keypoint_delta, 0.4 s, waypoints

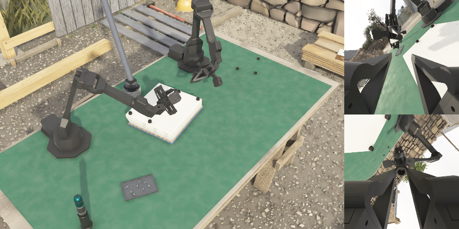R 5 1080 1346, 53 11 84, -51 -75 42, 18. L 99 1090 1448, -65 10 -75, -46 74 49, 34. Camera 1271, -1 67 74, 100 1 0

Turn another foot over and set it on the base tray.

R518457449426594490437604497 L552492571532535487520538490
